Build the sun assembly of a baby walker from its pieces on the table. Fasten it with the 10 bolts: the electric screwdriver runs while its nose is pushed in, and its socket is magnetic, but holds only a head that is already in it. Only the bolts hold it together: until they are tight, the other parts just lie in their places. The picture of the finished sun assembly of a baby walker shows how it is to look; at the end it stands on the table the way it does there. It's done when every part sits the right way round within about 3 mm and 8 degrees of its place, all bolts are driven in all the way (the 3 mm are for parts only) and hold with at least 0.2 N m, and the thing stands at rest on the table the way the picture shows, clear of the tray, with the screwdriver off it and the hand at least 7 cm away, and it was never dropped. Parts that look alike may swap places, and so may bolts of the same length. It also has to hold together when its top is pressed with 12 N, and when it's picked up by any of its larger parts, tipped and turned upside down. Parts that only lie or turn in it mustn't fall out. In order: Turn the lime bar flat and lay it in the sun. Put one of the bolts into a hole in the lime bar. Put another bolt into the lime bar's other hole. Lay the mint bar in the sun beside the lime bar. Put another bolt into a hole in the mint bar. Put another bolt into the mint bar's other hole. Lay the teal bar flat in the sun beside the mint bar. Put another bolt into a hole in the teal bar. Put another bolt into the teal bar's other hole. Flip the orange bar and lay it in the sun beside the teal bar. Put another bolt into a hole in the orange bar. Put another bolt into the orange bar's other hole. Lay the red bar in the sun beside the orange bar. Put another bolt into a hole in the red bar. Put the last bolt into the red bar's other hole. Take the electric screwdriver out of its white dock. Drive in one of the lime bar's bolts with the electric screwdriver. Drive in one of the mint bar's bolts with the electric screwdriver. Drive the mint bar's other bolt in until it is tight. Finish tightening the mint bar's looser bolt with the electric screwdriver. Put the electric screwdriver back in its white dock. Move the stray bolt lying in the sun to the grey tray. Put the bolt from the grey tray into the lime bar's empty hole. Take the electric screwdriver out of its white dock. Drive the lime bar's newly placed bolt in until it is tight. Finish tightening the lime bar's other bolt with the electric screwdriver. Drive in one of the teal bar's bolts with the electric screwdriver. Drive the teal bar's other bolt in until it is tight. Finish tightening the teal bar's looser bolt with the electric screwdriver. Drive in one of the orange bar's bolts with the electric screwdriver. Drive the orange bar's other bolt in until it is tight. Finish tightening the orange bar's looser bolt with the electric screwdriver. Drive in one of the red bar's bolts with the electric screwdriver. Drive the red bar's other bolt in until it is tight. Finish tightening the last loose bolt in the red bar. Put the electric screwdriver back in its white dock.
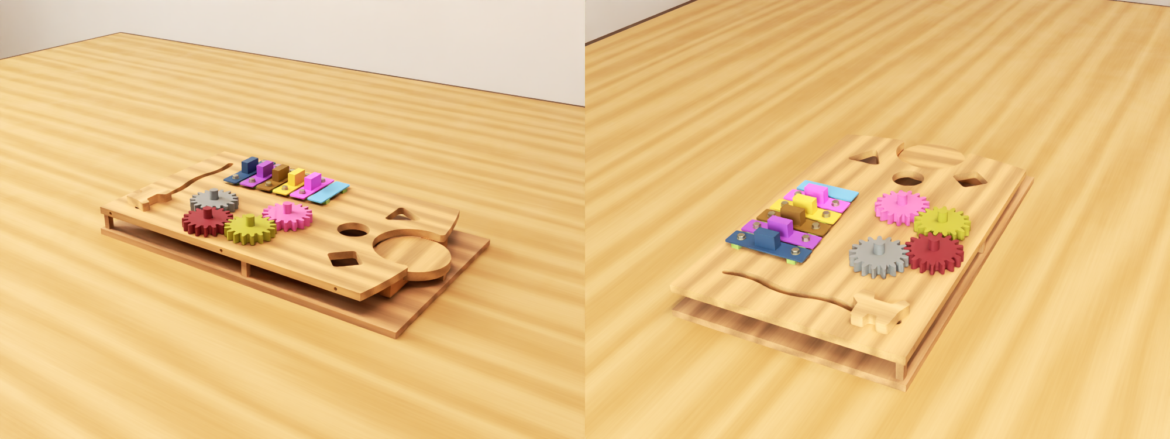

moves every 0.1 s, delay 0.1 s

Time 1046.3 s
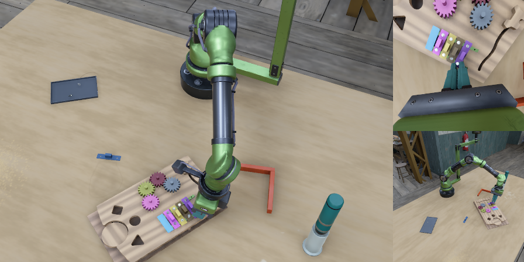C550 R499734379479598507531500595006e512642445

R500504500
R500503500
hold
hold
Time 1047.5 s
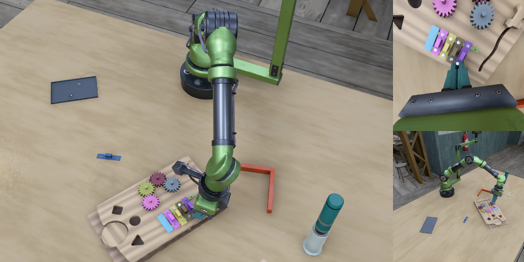C550 R499735379479597507531500595006e512643445

hold
hold
hold
hold
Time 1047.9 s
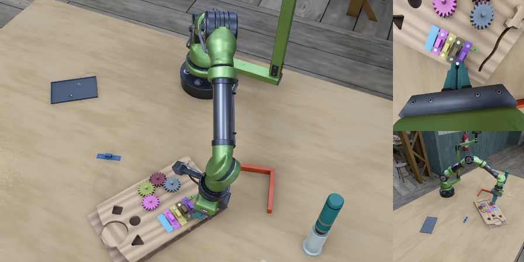C550 R499735379479597507531500595006e512643445

hold
hold
hold
hold
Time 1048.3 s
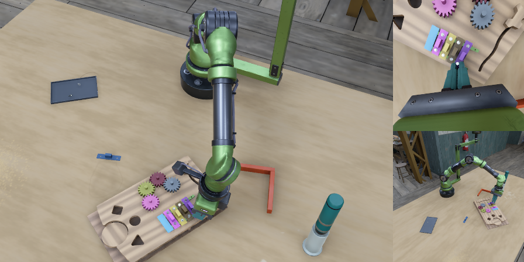C550 R499735379479597507531500595006e512643445

hold
hold
hold
hold
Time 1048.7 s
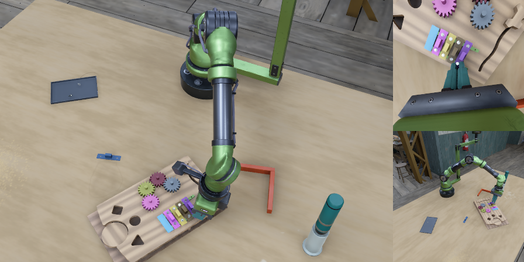C550 R499735379479597507531500595006e512643445

hold
hold
R501501501
R501499501
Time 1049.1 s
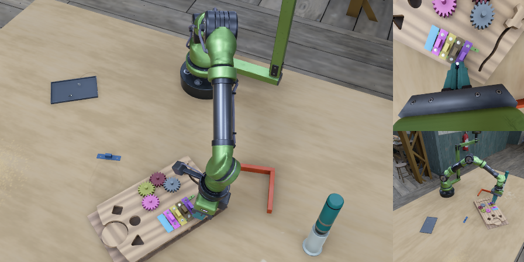C550 R499735379479597507531500595006e512643445

hold
R501499500
R501500500
R500501499
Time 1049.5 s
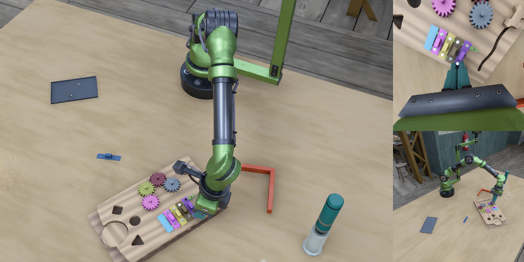C550 R499735380479598507531500595006e512643445

R500502499
R500502500
R500502500
hold
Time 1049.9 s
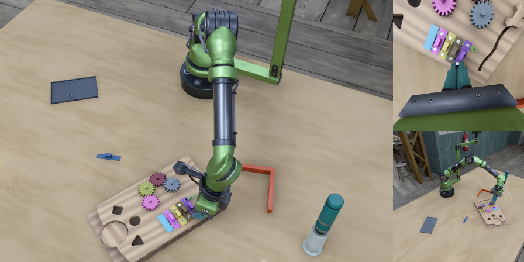C550 R499735379479597507531500595006e512643445

hold
hold
hold
hold
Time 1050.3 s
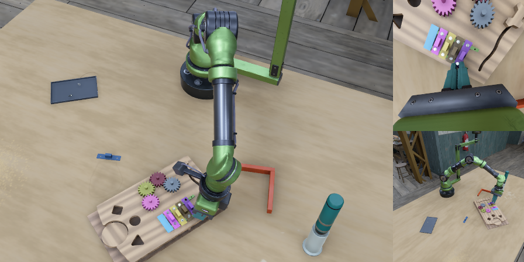C550 R499735379479597507531500595006e512643445

hold
hold
hold
hold
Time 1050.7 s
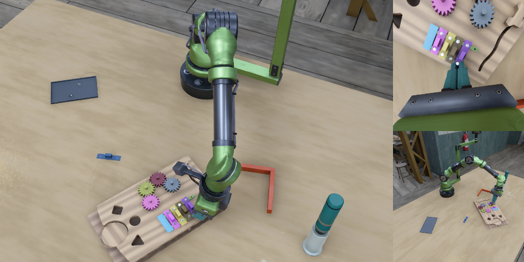C550 R499736379479598507531500595006e512643445

hold
hold
hold
hold
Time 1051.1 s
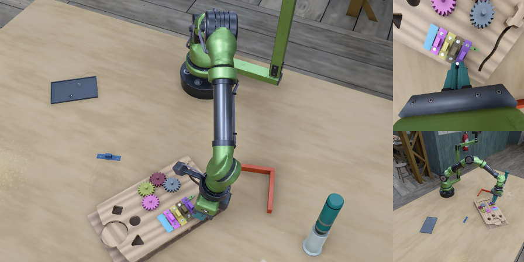C550 R499736379479598507531500595006e512643445

hold
hold
hold
hold
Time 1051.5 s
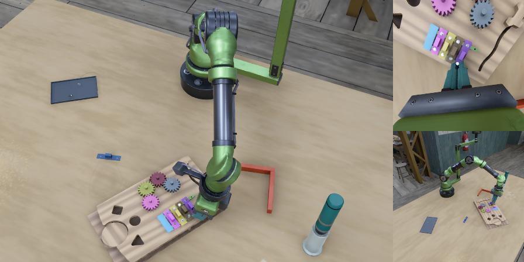C550 R499736379479598507531500595006e512643445

hold
hold
hold
hold
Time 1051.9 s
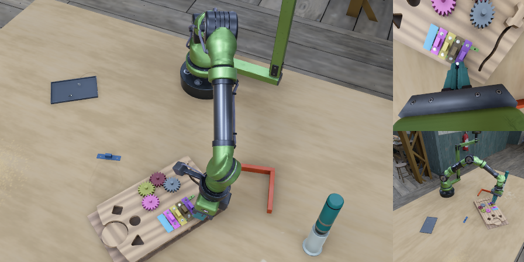C550 R499736379479598507531500595006e512643445

hold
R500498500
R500497499
hold
